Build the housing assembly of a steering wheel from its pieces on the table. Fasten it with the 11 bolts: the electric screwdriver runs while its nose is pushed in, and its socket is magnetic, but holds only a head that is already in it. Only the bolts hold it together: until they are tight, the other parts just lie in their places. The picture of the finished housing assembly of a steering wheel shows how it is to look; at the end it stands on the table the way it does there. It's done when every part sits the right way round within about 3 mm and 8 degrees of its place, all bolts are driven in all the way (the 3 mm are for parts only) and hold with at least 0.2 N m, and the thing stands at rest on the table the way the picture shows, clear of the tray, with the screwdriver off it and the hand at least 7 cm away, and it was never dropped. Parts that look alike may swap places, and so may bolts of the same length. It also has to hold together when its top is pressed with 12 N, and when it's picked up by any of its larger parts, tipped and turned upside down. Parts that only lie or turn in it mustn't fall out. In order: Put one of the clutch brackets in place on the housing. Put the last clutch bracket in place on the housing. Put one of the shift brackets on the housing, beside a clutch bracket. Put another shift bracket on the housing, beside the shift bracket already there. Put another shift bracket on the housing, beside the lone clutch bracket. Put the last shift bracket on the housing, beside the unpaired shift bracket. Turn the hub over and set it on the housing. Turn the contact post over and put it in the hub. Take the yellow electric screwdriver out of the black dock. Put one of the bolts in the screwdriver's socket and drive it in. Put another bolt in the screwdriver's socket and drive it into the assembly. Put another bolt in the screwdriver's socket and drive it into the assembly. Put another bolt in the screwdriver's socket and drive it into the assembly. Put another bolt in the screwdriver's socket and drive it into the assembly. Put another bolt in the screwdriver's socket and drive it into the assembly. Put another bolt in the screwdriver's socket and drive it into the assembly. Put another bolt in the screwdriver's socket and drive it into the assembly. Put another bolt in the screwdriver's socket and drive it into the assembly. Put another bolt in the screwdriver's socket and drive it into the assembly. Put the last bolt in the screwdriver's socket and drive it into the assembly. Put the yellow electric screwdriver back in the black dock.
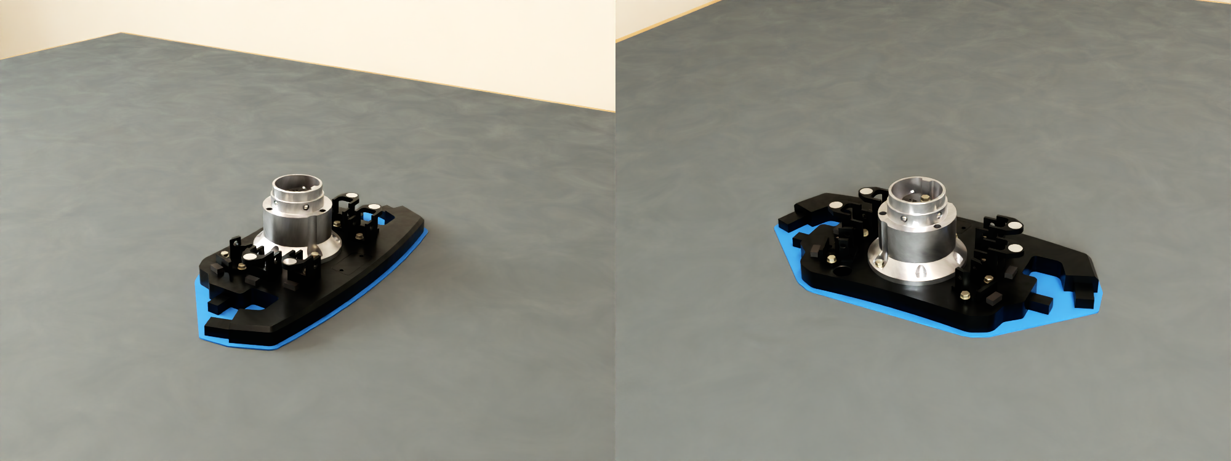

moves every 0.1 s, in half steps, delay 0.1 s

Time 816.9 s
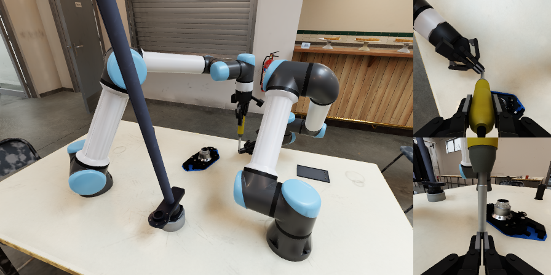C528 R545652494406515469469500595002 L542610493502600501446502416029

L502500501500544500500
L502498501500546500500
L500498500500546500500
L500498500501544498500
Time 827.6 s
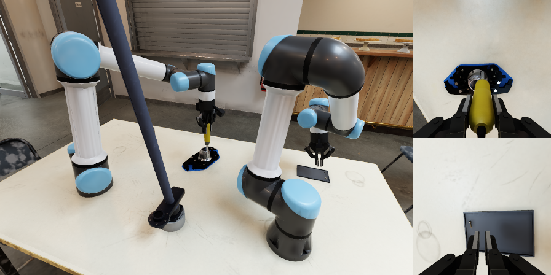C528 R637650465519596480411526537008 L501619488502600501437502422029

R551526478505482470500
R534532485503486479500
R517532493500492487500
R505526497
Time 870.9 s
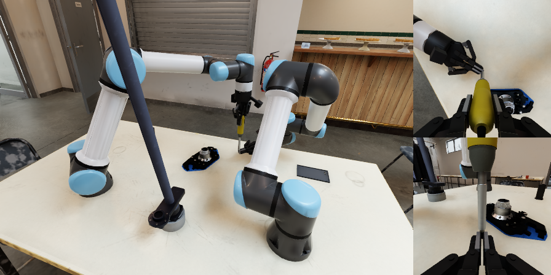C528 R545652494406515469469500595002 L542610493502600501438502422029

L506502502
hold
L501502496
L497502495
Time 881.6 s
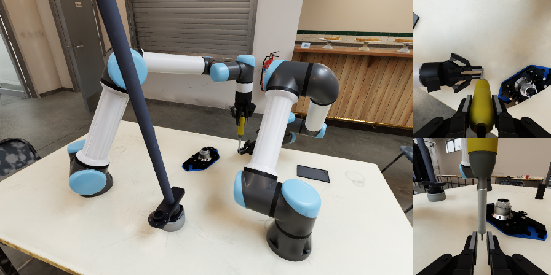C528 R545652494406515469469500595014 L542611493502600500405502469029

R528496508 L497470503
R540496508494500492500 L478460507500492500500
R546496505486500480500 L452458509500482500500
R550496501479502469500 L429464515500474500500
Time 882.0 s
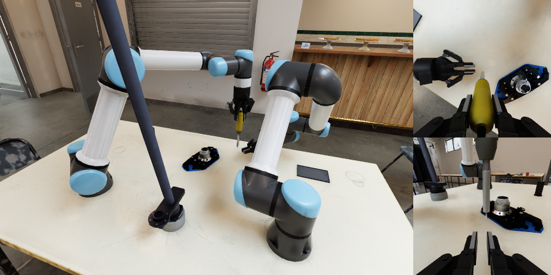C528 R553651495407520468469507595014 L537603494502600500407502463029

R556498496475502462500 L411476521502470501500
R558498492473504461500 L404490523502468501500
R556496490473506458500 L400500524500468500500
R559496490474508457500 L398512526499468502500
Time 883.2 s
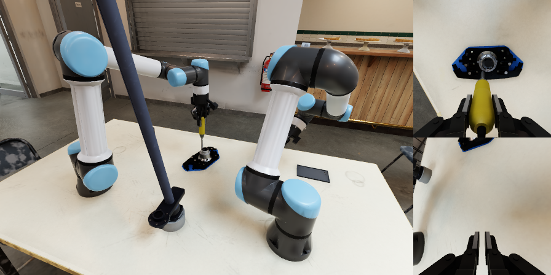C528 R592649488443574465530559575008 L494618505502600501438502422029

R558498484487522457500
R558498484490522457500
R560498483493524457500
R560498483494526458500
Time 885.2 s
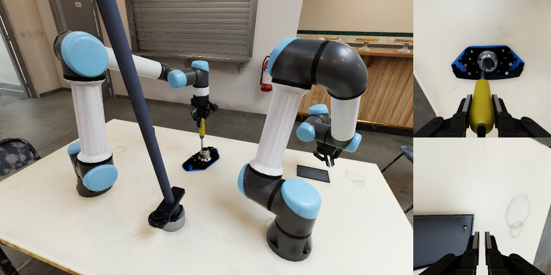C528 R653656471541591489588458479008 L494619505502600501438502422029

R501526498
R497514500500500497500
hold
hold
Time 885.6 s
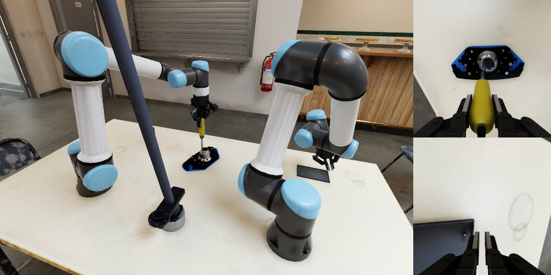C528 R653660471542590489587456478008 L494619505502600501438502422029

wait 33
L503502497
L507506492
L505508494
L503506500
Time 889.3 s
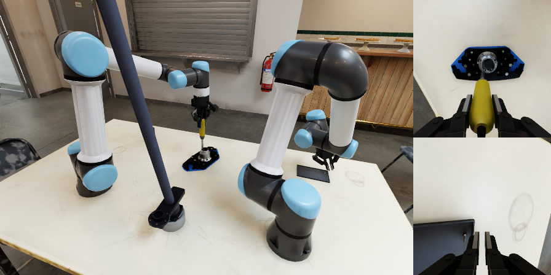C528 R653660471542590489587456478008 L494620504502600501438502422029

hold
hold
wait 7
L498498499
hold
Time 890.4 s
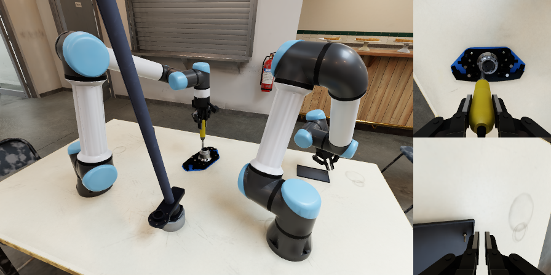C528 R653660471542590489587456478008 L495621504502600501438502422029

hold
hold
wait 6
L501500498
hold
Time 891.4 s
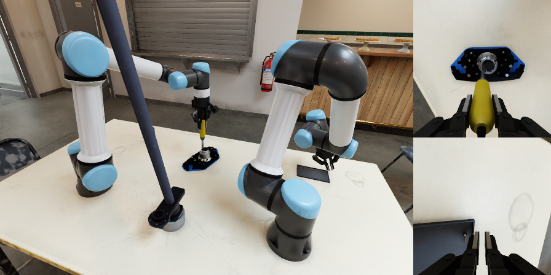C528 R653660471543590489587456478008 L494621504502600501438502422029

L500502500
hold
hold
hold
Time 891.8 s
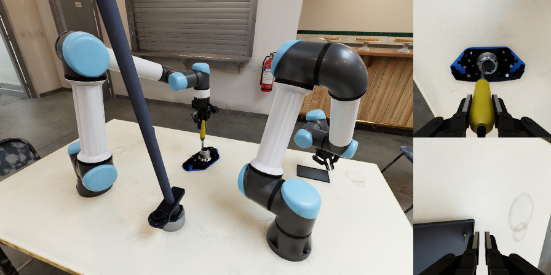C528 R653660471543590489587456478008 L494621504502600501438502422029

L500500500
hold
L500502500
hold
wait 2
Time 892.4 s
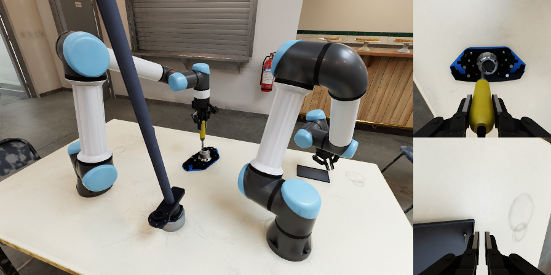C528 R653660471543590489587456478008 L494622504502600501438502422029

hold
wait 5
L500500500
hold
L501500498
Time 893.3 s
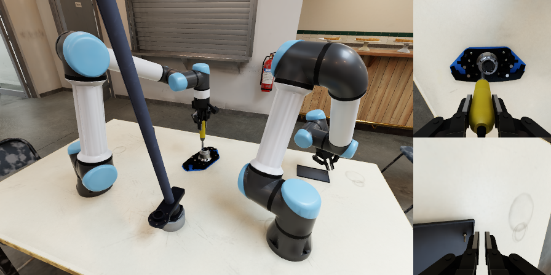C528 R653660471543590489587456478008 L494622504502600501438502422029

L501500498
hold
L500500500
hold
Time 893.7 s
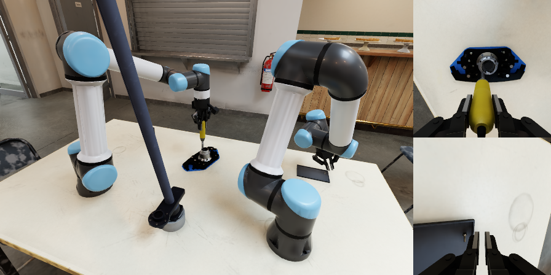C528 R653660471543590489587456478008 L495622504502600502438502422029

hold
hold
L500498500498500499500
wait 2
L500502500
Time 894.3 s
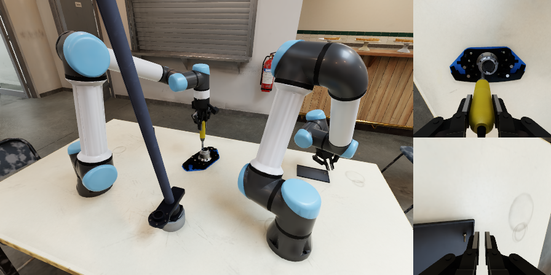C528 R653660471543590489587456478008 L494622504502600501438502422029

L500506500
L501508498
L501508498
L500508500
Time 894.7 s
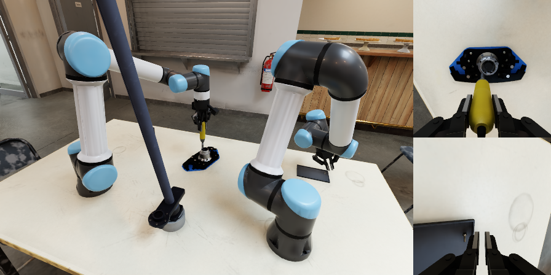C528 R653660471543590489587456478008 L495624504502600501438502422029

L500508500
hold
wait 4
L498508499
hold
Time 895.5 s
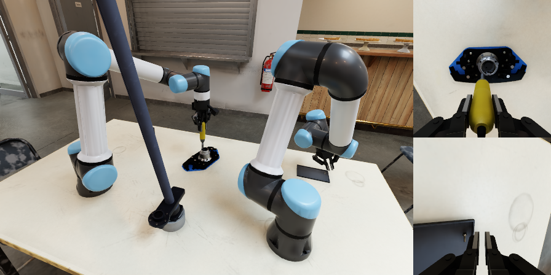C528 R653660471543590489587456478008 L495624504502600501438502422029

L500508500
L501510498
hold
hold
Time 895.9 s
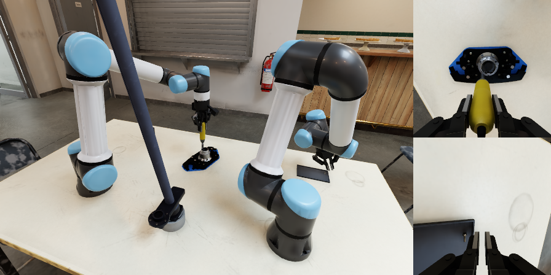C528 R653660471543590489587456478008 L495624504502600501438502422029

hold
L498510499
hold
hold
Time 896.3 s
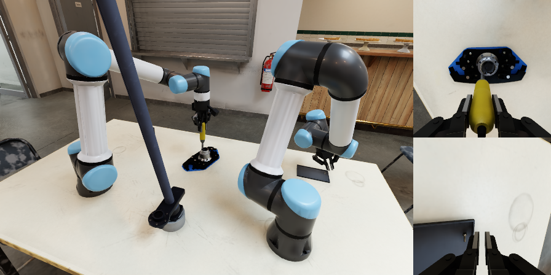C528 R653660471543590489587456478008 L494625504502600501438502422029

L500508500
L500510500
hold
hold
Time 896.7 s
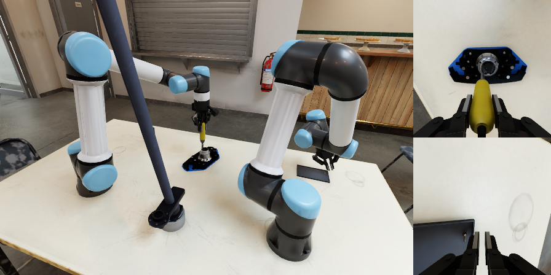C528 R653660471543590489587456478008 L495625504502600501438502422029

L500510500
hold
hold
hold
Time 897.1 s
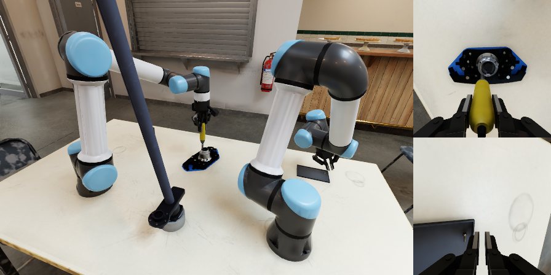C528 R653660471543590489587456478008 L495625504502600501438502422029

L498510499
hold
hold
L499510502
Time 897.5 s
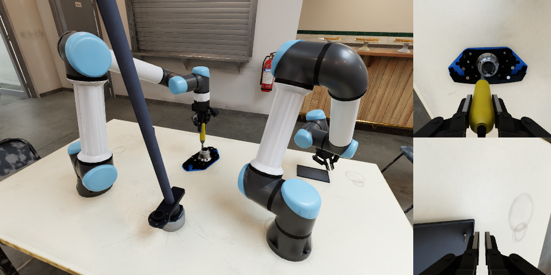C528 R653660471543590489587456478008 L495625504502600501438502422029

hold
hold
hold
L500510500
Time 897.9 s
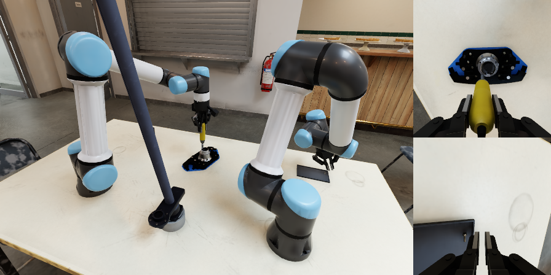C528 R653660471543590489587456478008 L495625504502600500438502422029

hold
hold
hold
hold
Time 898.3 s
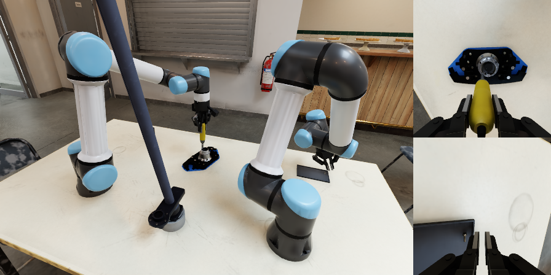C528 R653660471543590489587456478008 L495625504502600500438502422029

hold
hold
L498510499
hold
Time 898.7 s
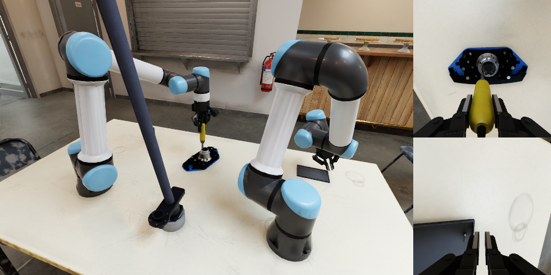C528 R653660471543590489587456478008 L495626504502600501438502422029

hold
hold
L500510500
hold
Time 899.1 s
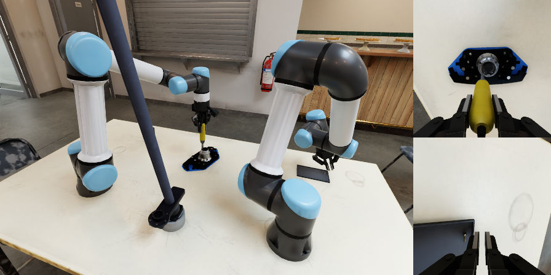C528 R653660471543590489587456478008 L495626504502600501438502422029

hold
hold
L498510499
hold
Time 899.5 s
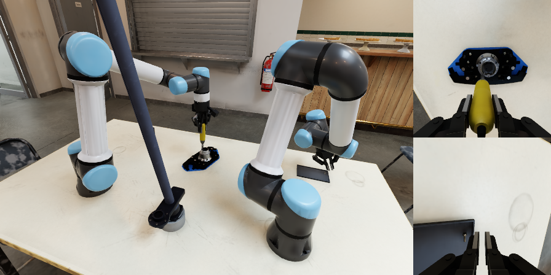C528 R653660471543590489587456478008 L495626504502600501438502422029

hold
hold
L500510500
hold
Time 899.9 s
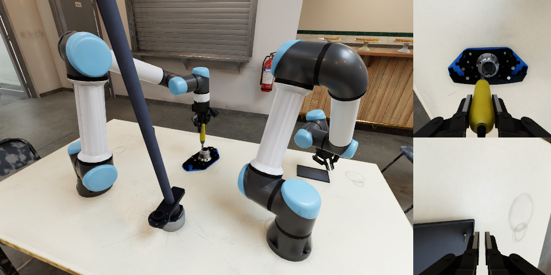C528 R653660471543590489587456478008 L495626504502600501438502422029

hold
hold
hold
hold
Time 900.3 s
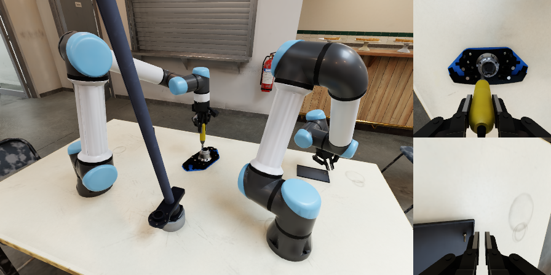C528 R653660471543590489587456478008 L495626504502600501438502422029

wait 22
R500502500
R502508501
R502516501
R500516500
R500512500
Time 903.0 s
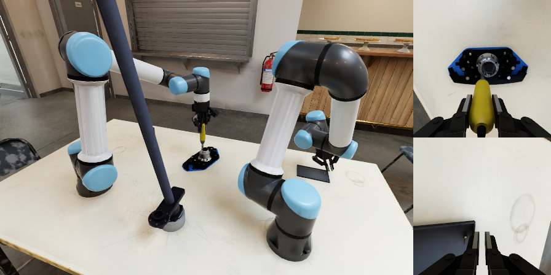C528 R653662471542590489587456478008 L495626504502600501438502422029

R500506500
R500504500
R497502500
R493502502
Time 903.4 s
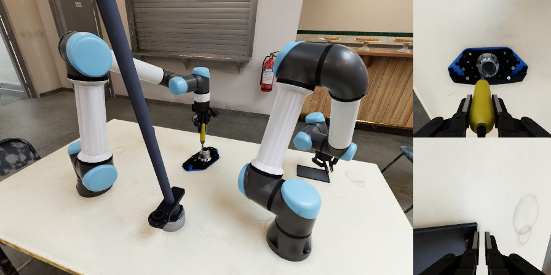C528 R653663471542590489587456478008 L495626504502600501438502422029

R492500503
R492500503
R493500502
R493500502
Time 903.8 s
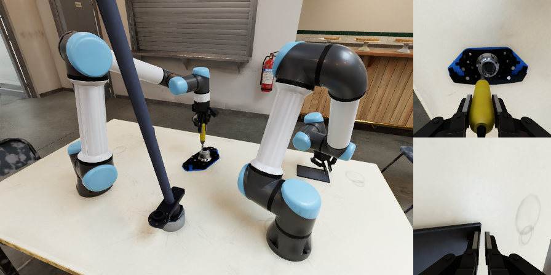C528 R651663472543590489587456478008 L495626504502600501438502422029

R492500501
R490500502
R490500502
R493500502
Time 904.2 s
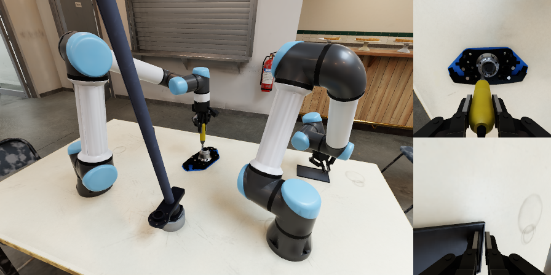C528 R649663472543590489587456478008 L495626504502600501438502422029

R493500502
R493500502
R494494500500498503500
R496486499499496504500
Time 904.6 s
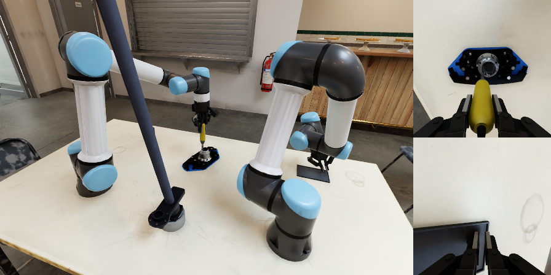C528 R648663472542590489587456478008 L495626504502600501438502422029

R497486497499492510500
R495492496500488518500
R494500492501482527500
R494504492501476533500
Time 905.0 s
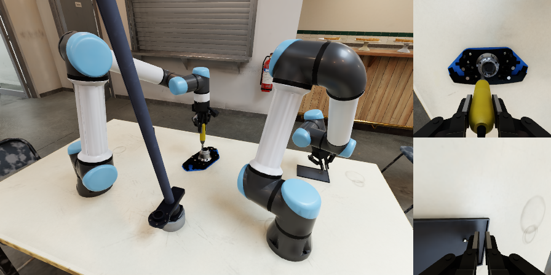C528 R647661472534594492593466485008 L495626504502600501438502422029

R494506492502474534500
R494506492502474534500
R494504492504478530500
R494504492503482524500
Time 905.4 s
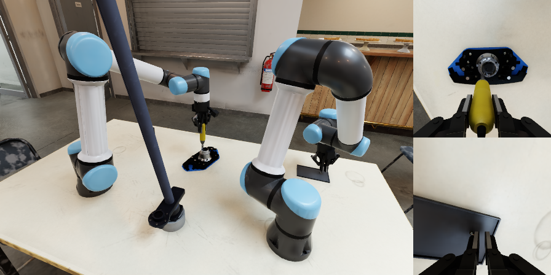C528 R645662470511599497599489503008 L495626504502600501438502422029

R495500496504488517500
R497500497502492510500
R498500499500496506500
hold
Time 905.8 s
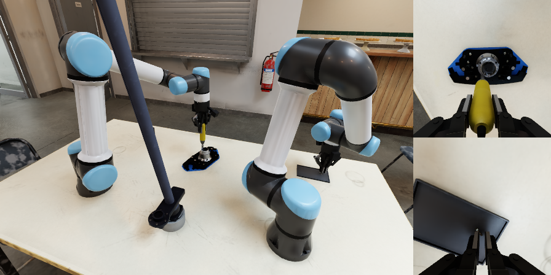C528 R644662469501600500599499512008 L495626504502600501438502422029

hold
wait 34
R500500500500498500500
R501498498500492500500
R501496498500482500500
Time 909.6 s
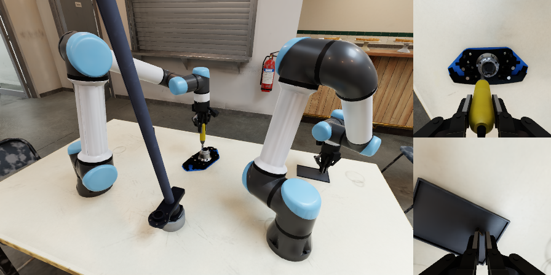C528 R644662469500600500599500513008 L495626504502600501438502422029

R501490498500470500500
R501486498500460500500
R503484497500450500500
R503484497500444500500
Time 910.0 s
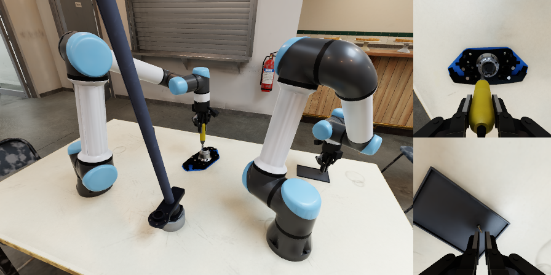C528 R645660469500600500594500533008 L495626504502600501438502422029

R501496498500454500500
R500510500500472500500
R500520500500486500500
R500518500
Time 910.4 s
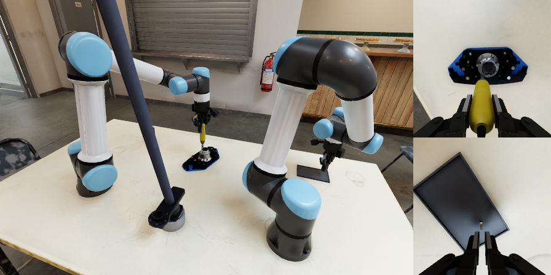C528 R645660468500600500578500563008 L495626504502600501438502422029

R500512500
R500504500500500500500
hold
hold
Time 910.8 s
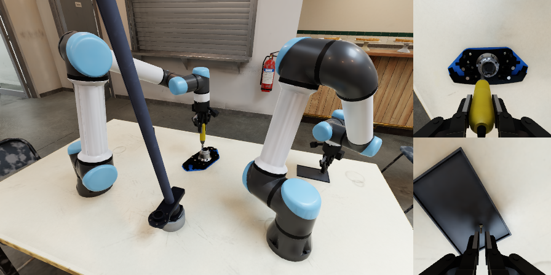C528 R645662468500600500577500564008 L495626504502600501438502422029

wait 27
R500502500
R500504500
R498506499
R498506499
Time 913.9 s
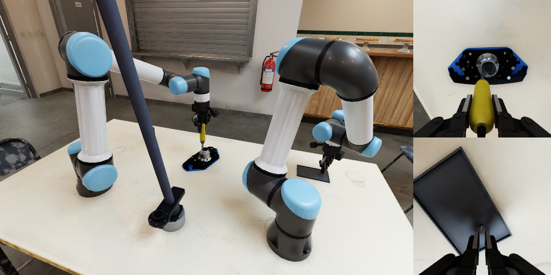C528 R645663468500600500577500564008 L495626504502600501438502422029

R501506498
hold
R500504500
R499506502
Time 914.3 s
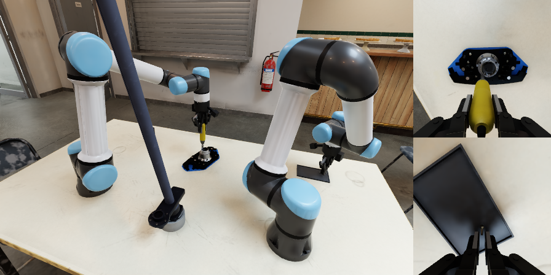C528 R645664468500600500577500564008 L495626504502600501438502422029

R500506500
R500504500
R498504499
R498506499
